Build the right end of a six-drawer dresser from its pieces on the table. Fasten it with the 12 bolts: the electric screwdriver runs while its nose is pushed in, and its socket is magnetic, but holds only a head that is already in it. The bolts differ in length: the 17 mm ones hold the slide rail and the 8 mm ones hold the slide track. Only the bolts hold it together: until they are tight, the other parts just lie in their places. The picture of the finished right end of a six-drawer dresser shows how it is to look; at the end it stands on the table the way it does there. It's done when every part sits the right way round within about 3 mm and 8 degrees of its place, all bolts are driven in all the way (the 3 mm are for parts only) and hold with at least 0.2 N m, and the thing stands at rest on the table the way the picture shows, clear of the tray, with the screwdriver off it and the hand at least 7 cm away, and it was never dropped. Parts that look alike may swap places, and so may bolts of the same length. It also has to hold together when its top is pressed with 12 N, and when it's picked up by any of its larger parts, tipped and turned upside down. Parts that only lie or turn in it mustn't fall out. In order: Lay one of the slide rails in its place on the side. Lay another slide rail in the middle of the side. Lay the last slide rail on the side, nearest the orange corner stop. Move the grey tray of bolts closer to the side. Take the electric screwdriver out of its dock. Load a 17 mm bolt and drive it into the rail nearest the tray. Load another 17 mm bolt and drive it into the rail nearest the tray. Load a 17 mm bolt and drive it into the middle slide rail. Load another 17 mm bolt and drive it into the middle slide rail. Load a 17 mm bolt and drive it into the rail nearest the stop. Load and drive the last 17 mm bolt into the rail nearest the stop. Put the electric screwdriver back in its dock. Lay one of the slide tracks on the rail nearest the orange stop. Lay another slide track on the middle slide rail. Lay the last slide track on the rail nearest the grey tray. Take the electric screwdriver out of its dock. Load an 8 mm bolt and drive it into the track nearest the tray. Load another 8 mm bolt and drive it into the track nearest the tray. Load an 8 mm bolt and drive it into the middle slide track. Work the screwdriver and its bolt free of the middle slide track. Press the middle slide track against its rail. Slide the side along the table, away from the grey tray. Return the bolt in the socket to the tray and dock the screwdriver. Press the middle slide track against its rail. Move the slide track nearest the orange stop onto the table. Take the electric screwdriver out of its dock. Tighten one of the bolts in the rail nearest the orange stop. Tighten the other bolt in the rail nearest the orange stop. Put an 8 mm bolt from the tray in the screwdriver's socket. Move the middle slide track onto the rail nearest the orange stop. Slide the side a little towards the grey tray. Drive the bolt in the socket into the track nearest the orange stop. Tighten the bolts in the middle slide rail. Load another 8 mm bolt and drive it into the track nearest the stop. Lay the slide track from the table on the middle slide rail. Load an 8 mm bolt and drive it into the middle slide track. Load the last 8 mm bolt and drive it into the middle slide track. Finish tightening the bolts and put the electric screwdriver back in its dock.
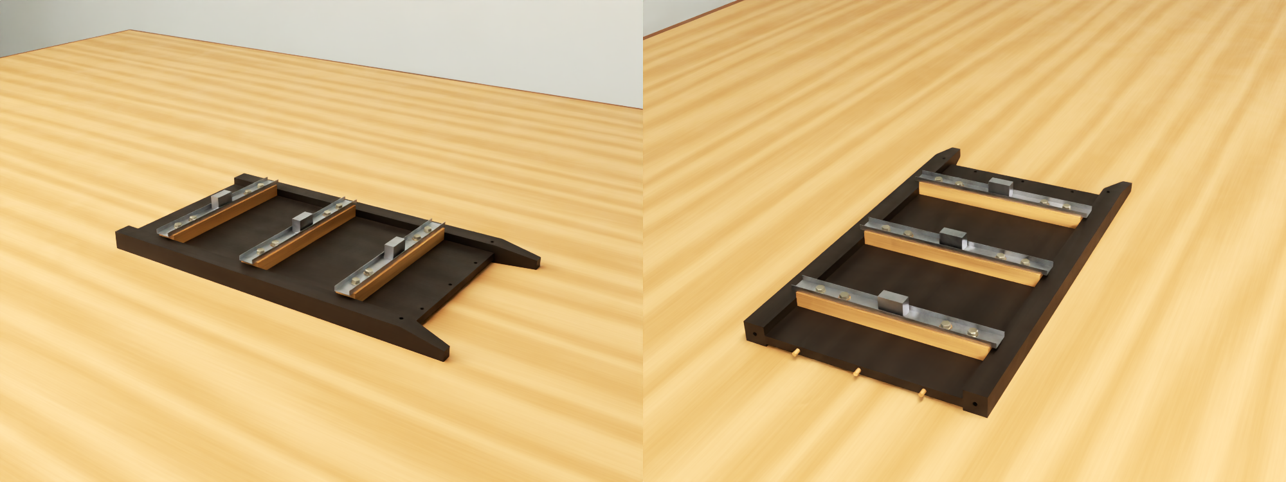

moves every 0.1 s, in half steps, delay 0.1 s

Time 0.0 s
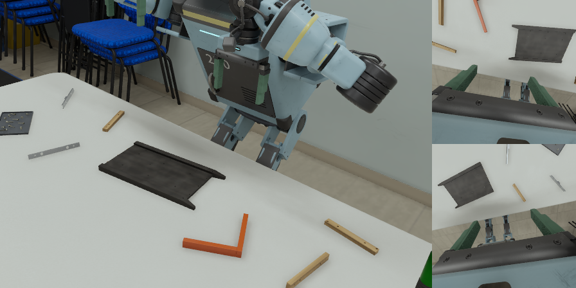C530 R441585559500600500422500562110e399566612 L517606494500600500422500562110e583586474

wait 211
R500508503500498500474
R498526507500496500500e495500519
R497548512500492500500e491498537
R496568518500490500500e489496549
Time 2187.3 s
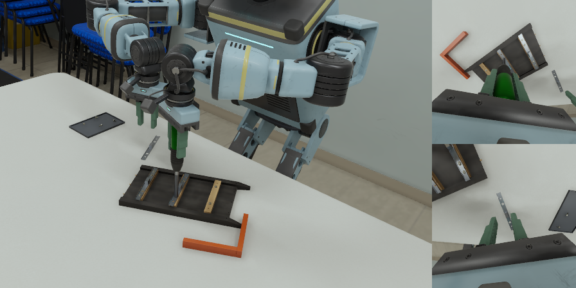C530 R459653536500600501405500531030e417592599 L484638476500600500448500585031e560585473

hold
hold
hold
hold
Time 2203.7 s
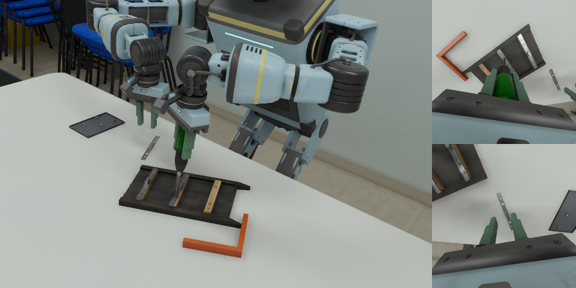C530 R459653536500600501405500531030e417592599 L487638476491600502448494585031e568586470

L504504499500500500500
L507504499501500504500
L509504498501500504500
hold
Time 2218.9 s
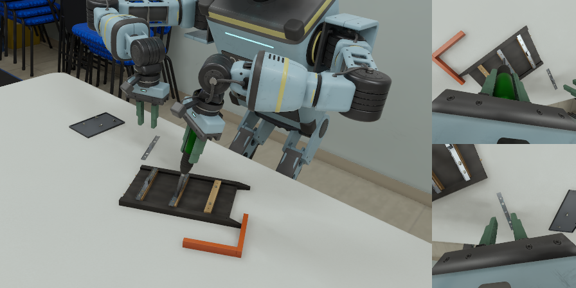C530 R459653536500600501405500531030e417592599 L491639475478597504449485585031e580589467

hold
hold
hold
hold
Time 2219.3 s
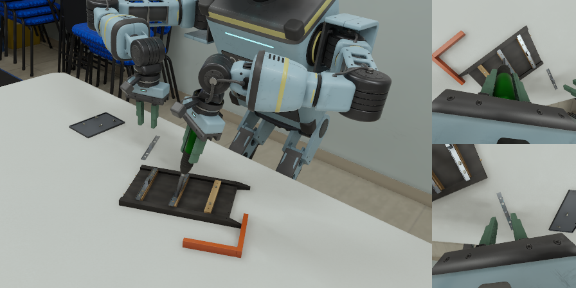C530 R459653536500600501405500531030e417592599 L491639475478597504449485585031e580589467

hold
hold
hold
hold
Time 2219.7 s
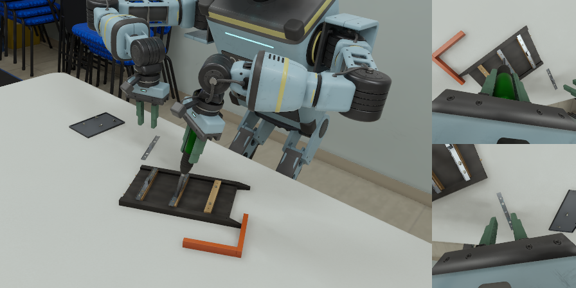C530 R459653536500600501405500531030e417592599 L491639475478597504449485585031e580589467

hold
hold
hold
hold
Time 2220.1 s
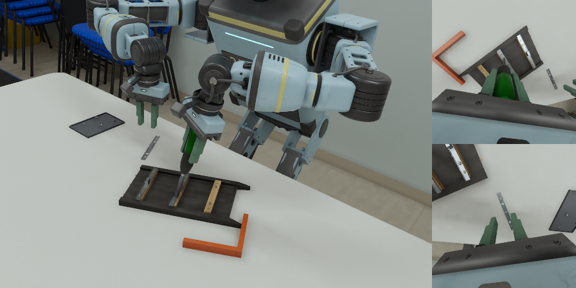C530 R459653536500600501405500531030e417592599 L491639475478597504449485585031e580589467

hold
hold
hold
hold
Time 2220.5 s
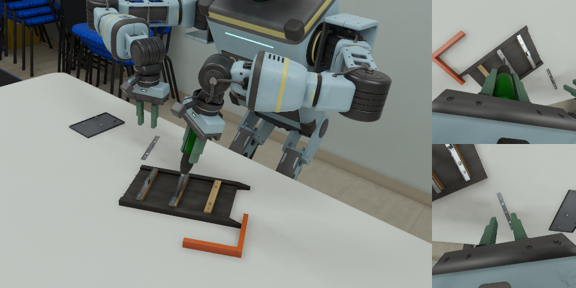C530 R459653536500600501405500531030e417592599 L491639475478597504449485585031e580589467

hold
hold
hold
hold
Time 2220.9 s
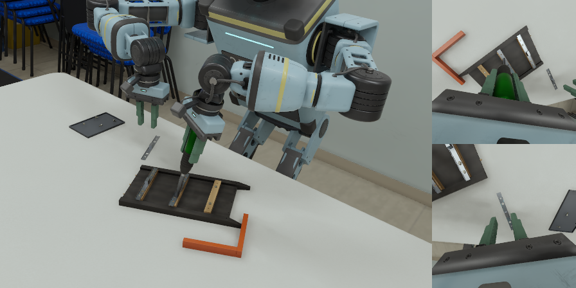C530 R459653536500600501405500531030e417592599 L491639475478597504449485585031e580589467

hold
hold
hold
hold
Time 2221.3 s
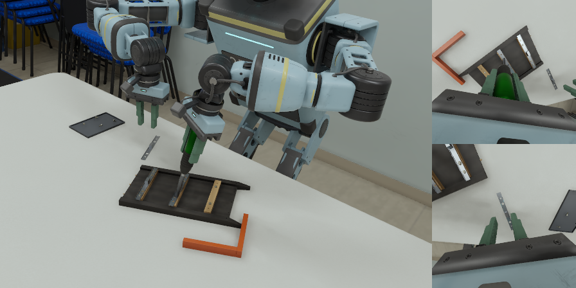C530 R459653536500600501405500531030e417592599 L491639475478597504449485585031e580589467

hold
hold
hold
hold
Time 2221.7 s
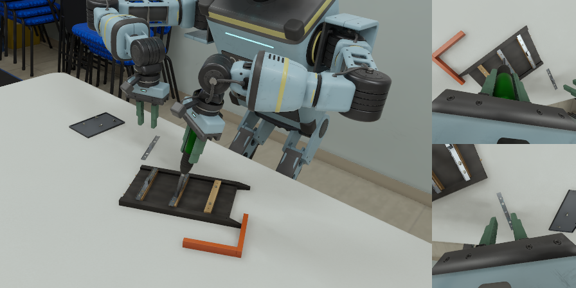C530 R459653536500600501405500531030e417592599 L491639475478597504449485585031e580589467

hold
hold
hold
hold
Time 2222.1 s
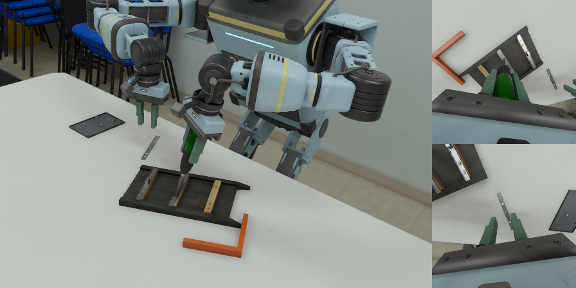C530 R459653536500600501405500531030e417592599 L491639475478597504449485585031e580589467

hold
hold
hold
hold
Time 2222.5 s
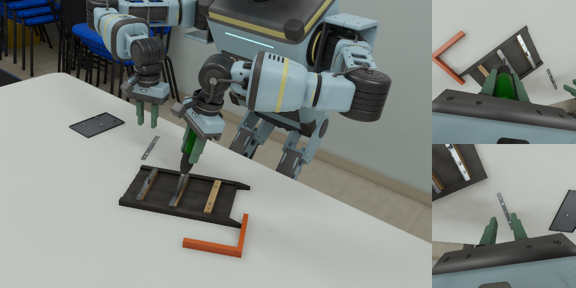C530 R459653536500600501405500531030e417592599 L491639475478597504449485585031e580589467

hold
hold
hold
hold
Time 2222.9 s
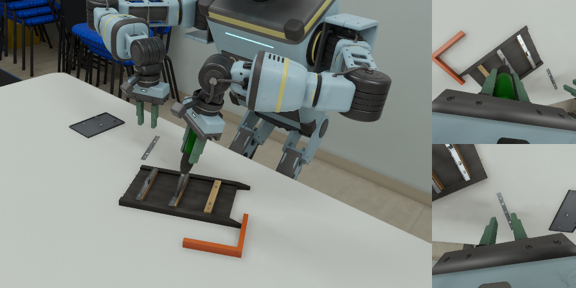C530 R459653536500600501405500531030e417592599 L491639475478597504449485585031e580589467

hold
hold
hold
hold
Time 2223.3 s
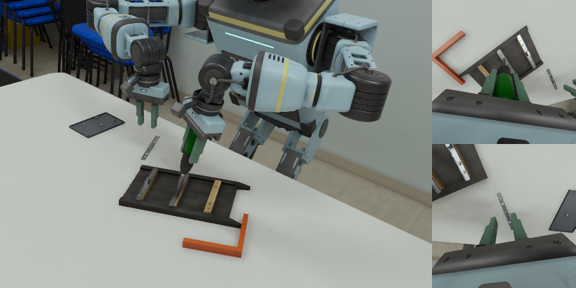C530 R459653536500600501405500531030e417592599 L491639475478597504449485585031e580589467

hold
hold
hold
hold
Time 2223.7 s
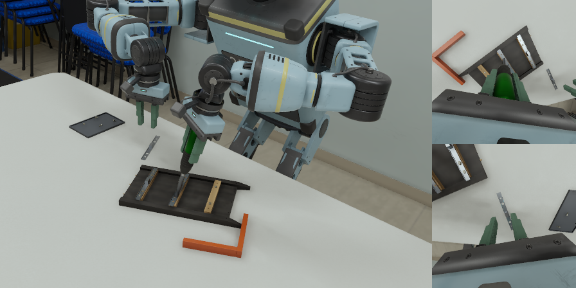C530 R459653536500600501405500531030e417592599 L491639475478597504449485585031e580589467

hold
hold
hold
hold
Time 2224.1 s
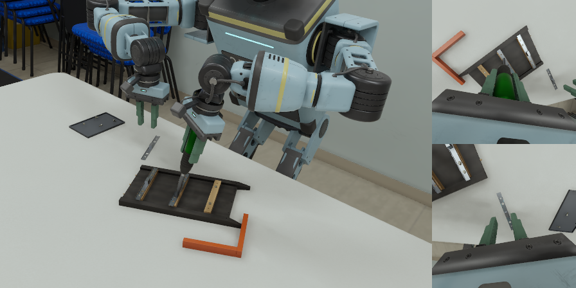C530 R459653536500600501405500531030e417592599 L491639475478597504449485585031e580589467

hold
hold
hold
hold
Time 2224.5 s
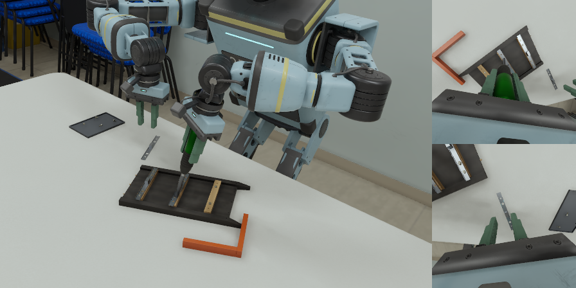C530 R459653536500600501405500531030e417592599 L491639475478597504449485585031e580589467

hold
hold
hold
hold
